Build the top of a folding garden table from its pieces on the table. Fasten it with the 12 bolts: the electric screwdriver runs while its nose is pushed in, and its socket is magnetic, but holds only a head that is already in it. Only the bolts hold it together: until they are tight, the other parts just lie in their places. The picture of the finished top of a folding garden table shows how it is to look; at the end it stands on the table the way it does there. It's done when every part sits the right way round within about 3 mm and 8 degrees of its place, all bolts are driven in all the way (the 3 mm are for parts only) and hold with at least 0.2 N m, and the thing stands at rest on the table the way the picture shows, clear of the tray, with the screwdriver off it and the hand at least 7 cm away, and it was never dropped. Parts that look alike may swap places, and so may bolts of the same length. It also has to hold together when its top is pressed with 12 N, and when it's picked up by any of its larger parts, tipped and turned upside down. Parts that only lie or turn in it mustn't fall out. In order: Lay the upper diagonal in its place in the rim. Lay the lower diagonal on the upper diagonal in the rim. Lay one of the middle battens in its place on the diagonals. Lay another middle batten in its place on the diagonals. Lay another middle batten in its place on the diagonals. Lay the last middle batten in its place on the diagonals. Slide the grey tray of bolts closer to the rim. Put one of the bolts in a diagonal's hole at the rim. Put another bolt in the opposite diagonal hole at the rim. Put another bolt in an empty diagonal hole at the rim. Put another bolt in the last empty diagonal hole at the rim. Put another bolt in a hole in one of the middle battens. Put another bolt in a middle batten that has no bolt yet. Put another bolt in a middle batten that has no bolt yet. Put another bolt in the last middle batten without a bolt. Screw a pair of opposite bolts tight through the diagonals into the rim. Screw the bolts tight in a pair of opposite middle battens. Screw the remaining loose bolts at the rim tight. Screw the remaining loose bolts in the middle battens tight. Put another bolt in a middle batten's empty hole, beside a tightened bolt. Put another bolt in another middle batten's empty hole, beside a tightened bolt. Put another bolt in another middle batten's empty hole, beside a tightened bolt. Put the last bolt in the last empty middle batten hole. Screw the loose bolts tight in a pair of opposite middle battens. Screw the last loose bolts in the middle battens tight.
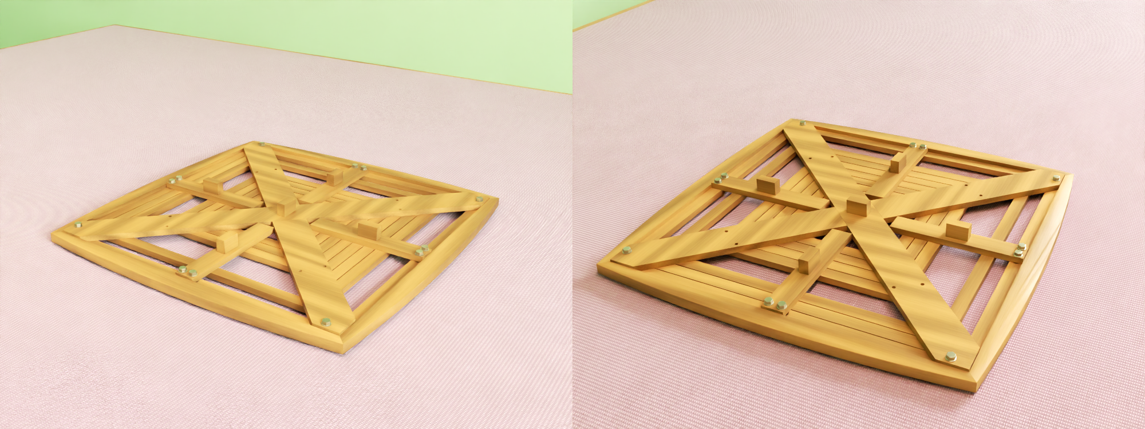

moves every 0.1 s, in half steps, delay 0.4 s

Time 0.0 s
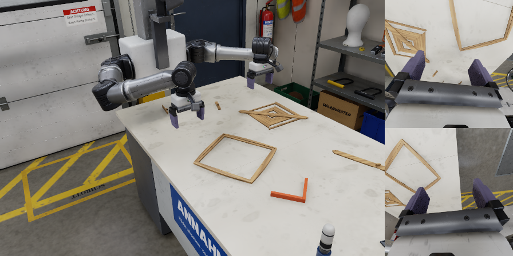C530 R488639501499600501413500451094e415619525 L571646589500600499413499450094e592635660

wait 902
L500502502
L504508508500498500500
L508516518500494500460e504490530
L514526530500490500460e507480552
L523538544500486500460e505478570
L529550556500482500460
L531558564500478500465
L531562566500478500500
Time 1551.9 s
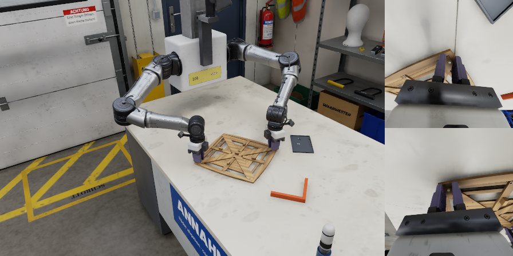C530 R497718549501600500549500587017e417657563 L586719567501600500541499409017e616640635

hold
hold
hold
hold
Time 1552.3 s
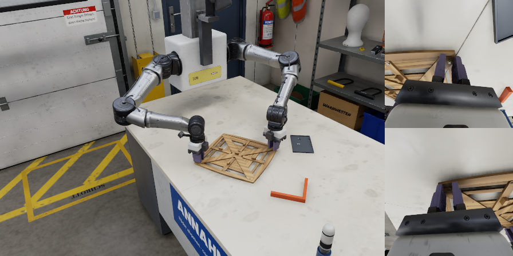C530 R497718549501600499549500587017e417656563 L586719567501600500566499425017e616639635

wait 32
R500500500500498500500 L500500500500502500500
R500500500500472500500 L500500498500526500500
R500500500500440500500 L502502498500556500489
R500500500500418500500 L502502498500548500500
R500500500500406500500
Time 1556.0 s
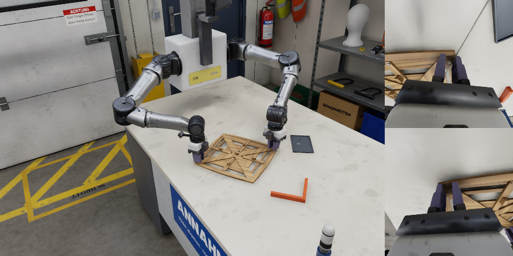C530 R497718549501600499549500587017e417656563 L586719567501600500565499424017e616639635

R500500500500404502500
R500500500500404502500 L500500500500504500500
R500502500502402500500 L500500500500538500500e498496498
R500502500502402500500 L500502500500582500500
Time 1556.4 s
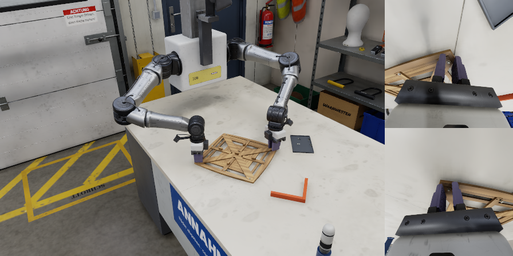C530 R497718550501600500493500600017e417656563 L586719567501600500541499409016e616640635

R500500500500400500500 L500502500500606500500
R500500500500400500500 L500502500500612500500e502506502
R500500500500402500500e502490496 L500502500500612500500
R500500500500404500500 L500502500500614500500
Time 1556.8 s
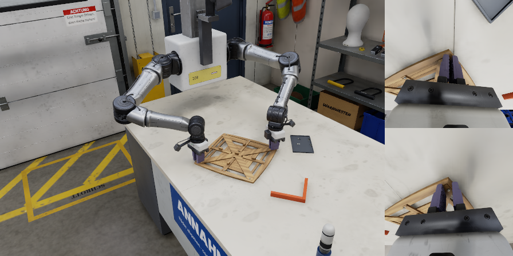C530 R496718550501600501434499575017e417654563 L587719567501600499521499402005e616640635

R500498500500404500500 L500502500500612500500
R500502500500402500500 L500502500500612500500e502506502
R500500500500408500500e502492496 L500502500500612500500
R498500500500418500483 L500502500500612500500
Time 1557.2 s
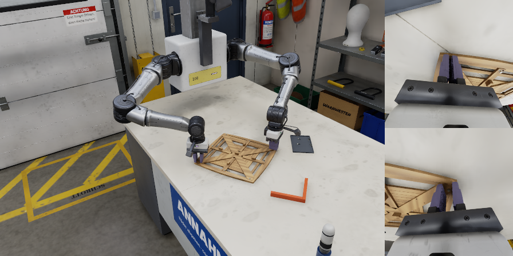C530 R495718550500600501400500510017e417653562 L587719566500600499440499420005e616641635

R500500498500448500500 L500502498500612500500
L500502500500612500500e500502500
R500500500500496500500 L500502500498612500500
L500502500500612500500
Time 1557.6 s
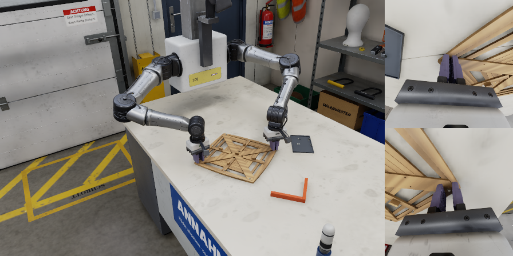C530 R495718550499600501418500443017e418652562 L587719565499600499400499493005e616642635

L500502500500612500500e500502500
L500502500500612500500
R500504502 L500502500500614500500
R500510502 L500502500500612500500e500502500
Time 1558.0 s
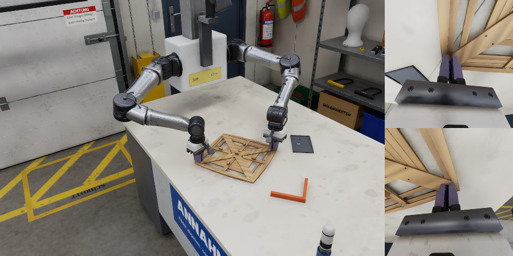C530 R495719549499600501429500430004e418651562 L586719565499600500429499571005e617643636

R498516502 L500502500500612500500
R498522502 L500502500500612500500e500502500
R498526502e504508500 L500502500500612500500
R498532504500504502500 L500502500498610500500
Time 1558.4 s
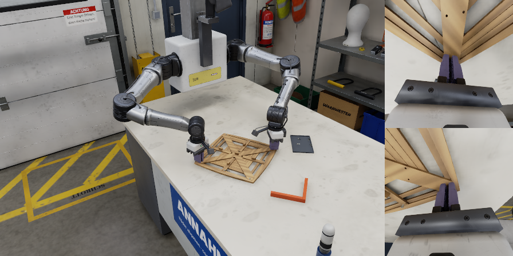C530 R495719549499600501429500430004e418651562 L585719565499600502507498600005e617645636

R498532504500536502500 L500502500498574500500
R498532504500578500500 L500500500500528500512
R498534504500602500500
R498534504502608500500
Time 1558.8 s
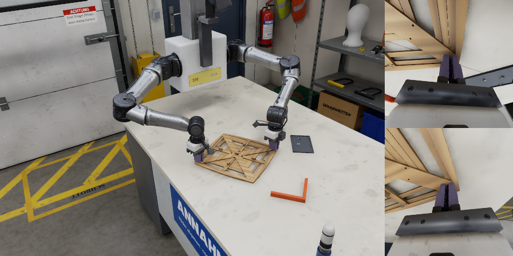C530 R495719549500600501428500430004e418651562 L585719566501600502580498560005e617644636

R498534506502608500500
R498534506502608500500e504516502 L500498504500496500500
R498534508502608500500 L502498506500462500500
R500534508500606500500 L502500506500416500500
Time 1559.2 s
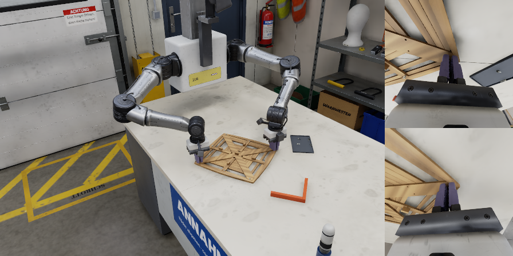C530 R495719549500600500402500481005e418652562 L585719566501600502591499540009e617645636

R502534508500608502500 L504500506500392500500e500494500
R502534508502608500500 L504500506500390500500
R504534508500608500500 L506500504500390500500
R504534506500608500500 L506500504500388500500e498496498
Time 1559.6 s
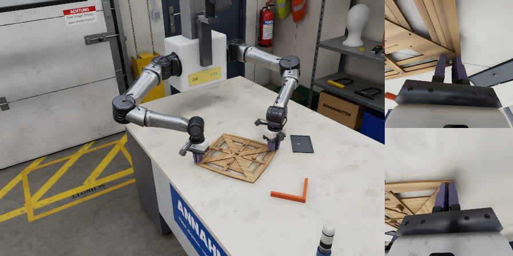C530 R495719549501600501424500564005e417654563 L584719565500600502574499567017e617645636

R504534506500608500500 L504498504500386500500
R504534504502604500500 L504500502502388500500e498494496
R504534502502572500500 L504502504502388500500
R502532502500530500500 L502498504500388500500
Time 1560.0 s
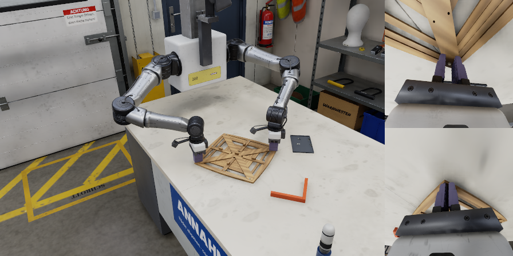C530 R496719549501600500483500599004e416656563 L585719565499600501510499600017e617645636

R502526502 L502498504500386500500e498492498
R502518502 L504500502500386500500
R502510500 L502500500500388500500e498494496
R502502500500502502515e502500496 L502502502500388500500
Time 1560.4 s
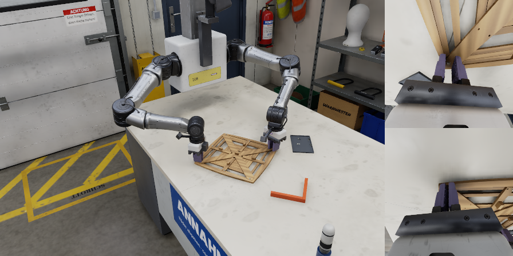C530 R496719549501600501542499591005e416659564 L586719565498600500431499573017e617644636

R502498500500502502512 L502498502500388500500
L500500500500388500500
L500504500500388500500e498498498
R500500500 L500500500500388500500
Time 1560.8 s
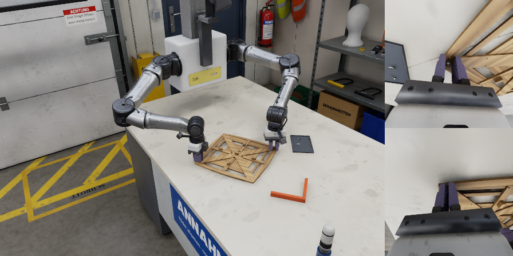C530 R496719549501600500543499590005e416658563 L587719565499600499401499484017e616642635

R500500500 L500500500500388500500e498492498
R500498500 L500500500500388500500
L500500500500388500500e498492498
L500500500500390500500
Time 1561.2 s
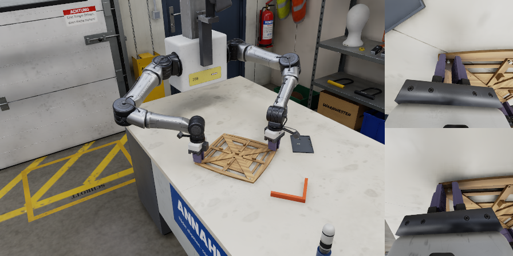C530 R496718549501600500544500590017e417657563 L587719566501600499438499421017e616642635

L500500500500426500500
L500500500500472500500
hold
hold
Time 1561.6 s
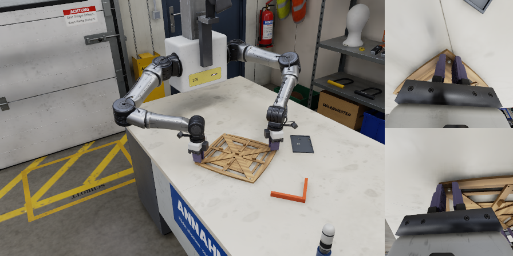C530 R496718549501600500544500590017e416658563 L587719567501600500519499402017e616640635

hold
hold
hold
hold
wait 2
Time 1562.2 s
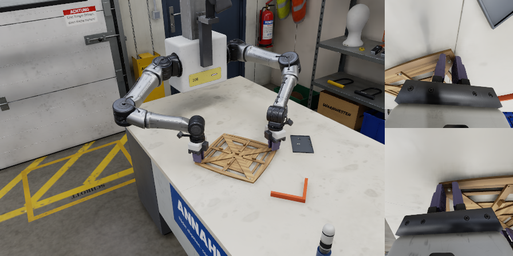C530 R496718549501600500544500590017e416658563 L586719567502600500540499409017e616640634

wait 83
R500500500500496498500
R502500500500478498500
R500500500500456500500
R502502500500440500500
R502502500500432500500
R500502500500436500500
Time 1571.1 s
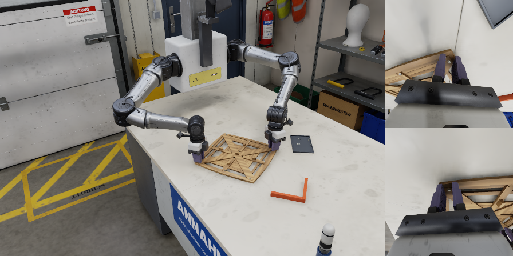C530 R497718549501600500541499591017e416658563 L586719567502600500540499408017e616640634

R500502500500448500483
R500502500500470500500
hold
hold
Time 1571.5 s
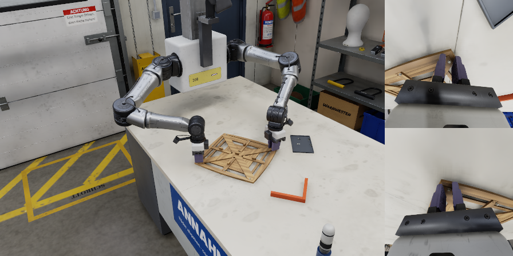C530 R497718550501600501496499600017e417657563 L586719567502600500540499408017e616640634

hold
hold
hold
hold
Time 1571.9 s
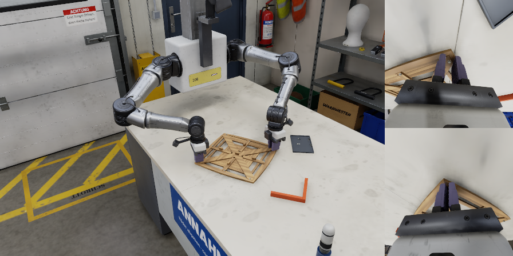C530 R497719550501600501477499597005e417657563 L586719567502600500540499408017e616640634

hold
hold
hold
R500504500
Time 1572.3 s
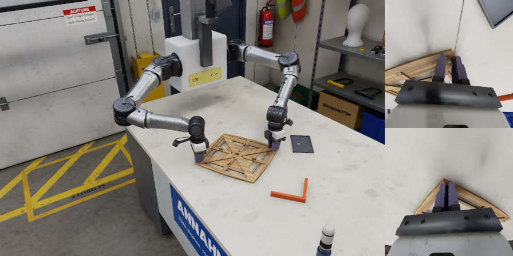C530 R497719550501600501477499597004e417657563 L586719567502600500540499408017e616640634

R500510500
R500516500
R500522502
R500526502
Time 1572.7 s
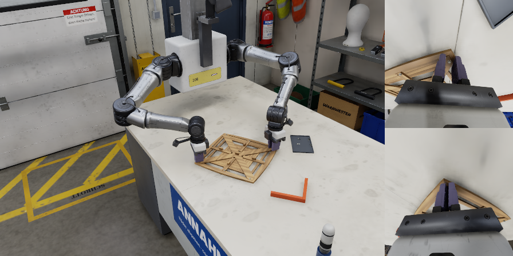C530 R497719550501600501478499597004e417657563 L586719567502600500540499408017e616640634

R498530502 L502500502
R498532502
hold
hold
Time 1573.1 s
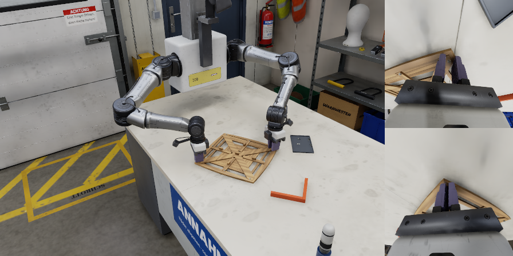C530 R497719550501600501478499597004e417657563 L586719567502600500540499408017e616640634

hold
hold
hold
hold
